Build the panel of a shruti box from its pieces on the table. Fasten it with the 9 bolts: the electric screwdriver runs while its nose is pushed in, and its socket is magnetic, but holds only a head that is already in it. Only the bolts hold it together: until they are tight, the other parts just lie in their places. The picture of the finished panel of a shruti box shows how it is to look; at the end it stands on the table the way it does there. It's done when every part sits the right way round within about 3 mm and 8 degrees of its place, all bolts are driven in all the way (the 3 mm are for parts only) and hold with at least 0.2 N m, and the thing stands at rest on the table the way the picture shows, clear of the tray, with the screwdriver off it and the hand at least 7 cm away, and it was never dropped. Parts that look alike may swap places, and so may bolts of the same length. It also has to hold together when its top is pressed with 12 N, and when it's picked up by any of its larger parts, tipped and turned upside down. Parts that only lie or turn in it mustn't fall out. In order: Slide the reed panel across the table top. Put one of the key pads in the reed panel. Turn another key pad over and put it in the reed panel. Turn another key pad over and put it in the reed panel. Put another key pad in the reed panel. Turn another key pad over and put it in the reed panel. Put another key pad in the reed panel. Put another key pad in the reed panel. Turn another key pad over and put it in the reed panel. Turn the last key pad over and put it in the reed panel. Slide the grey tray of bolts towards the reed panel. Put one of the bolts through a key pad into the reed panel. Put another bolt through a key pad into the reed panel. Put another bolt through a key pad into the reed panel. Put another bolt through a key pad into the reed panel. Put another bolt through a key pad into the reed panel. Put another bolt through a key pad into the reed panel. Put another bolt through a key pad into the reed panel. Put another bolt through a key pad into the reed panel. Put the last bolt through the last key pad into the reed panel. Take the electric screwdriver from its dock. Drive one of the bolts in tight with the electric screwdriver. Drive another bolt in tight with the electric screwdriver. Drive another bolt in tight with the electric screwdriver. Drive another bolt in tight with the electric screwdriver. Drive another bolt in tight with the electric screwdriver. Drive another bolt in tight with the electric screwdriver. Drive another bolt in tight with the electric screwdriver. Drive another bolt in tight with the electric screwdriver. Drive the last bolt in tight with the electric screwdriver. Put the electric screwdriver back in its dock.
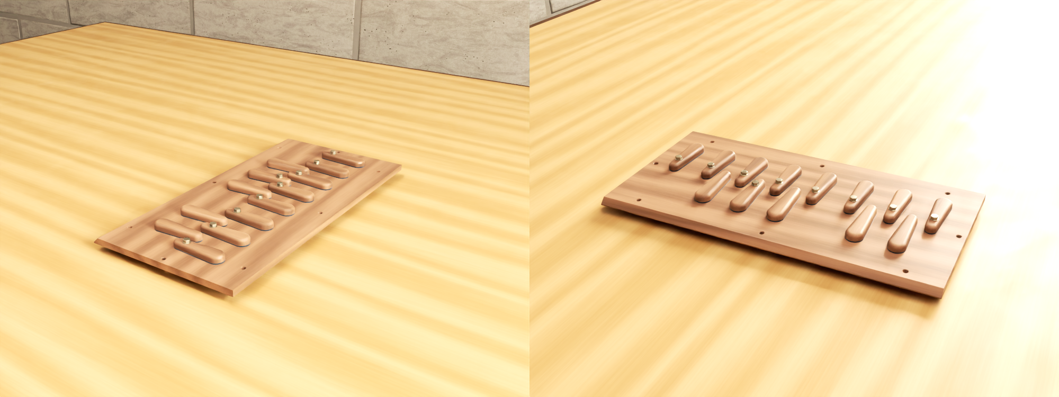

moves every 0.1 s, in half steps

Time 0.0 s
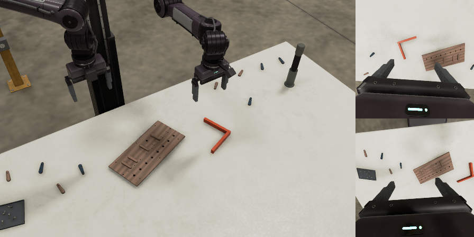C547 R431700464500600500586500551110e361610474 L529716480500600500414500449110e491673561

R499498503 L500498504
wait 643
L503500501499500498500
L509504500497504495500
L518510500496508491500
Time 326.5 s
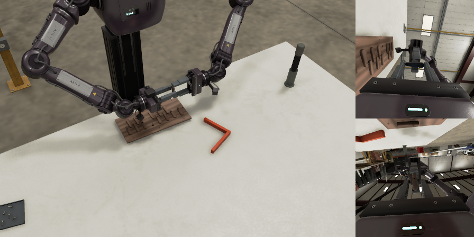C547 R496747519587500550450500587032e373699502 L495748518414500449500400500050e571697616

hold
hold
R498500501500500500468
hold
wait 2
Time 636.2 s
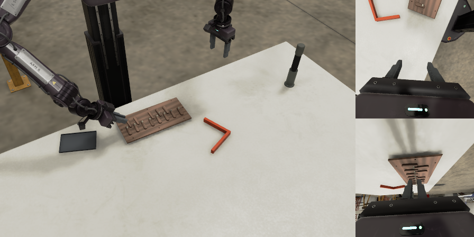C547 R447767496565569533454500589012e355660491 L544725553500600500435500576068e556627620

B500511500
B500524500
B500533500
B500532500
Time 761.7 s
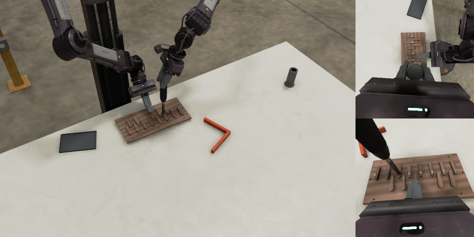C547 R471779518533570437412500453000e408680503 L483736515457589483464500593034e541670594

L501476502e508482489
L500482500
L504498503e509486500
hold
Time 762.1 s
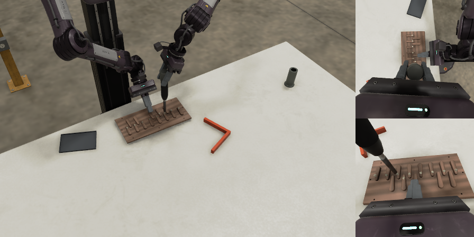C547 R471779518533570437412500453000e408679503 L484734516459590484464500593034e543667593

hold
hold
hold
hold
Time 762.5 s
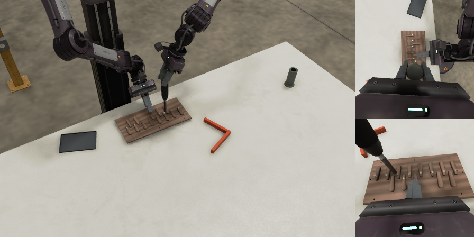C547 R471779518533570437412500453000e408679503 L485734516459590484464500593034e543667594

hold
hold
hold
hold
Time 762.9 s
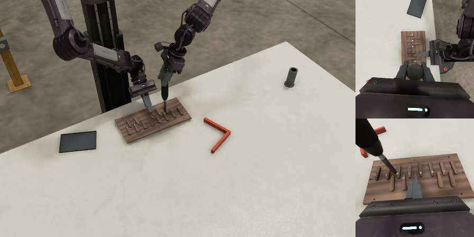C547 R471779518533570437412500453000e408679503 L485734516458590484464500593034e543667594

hold
hold
hold
L498498501
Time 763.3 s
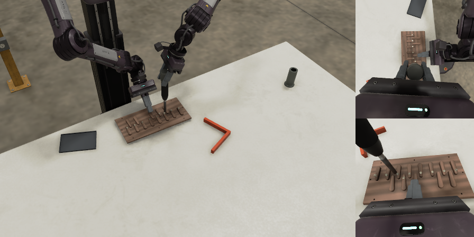C547 R471779518533570437412500453000e408679503 L484734516458590484464500593034e543667594

hold
hold
hold
hold
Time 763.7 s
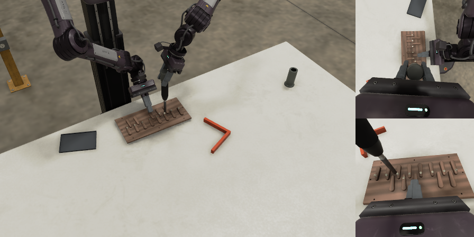C547 R471779518533570437412500453000e408679503 L485734516459590484464500593034e543667594

hold
hold
hold
hold
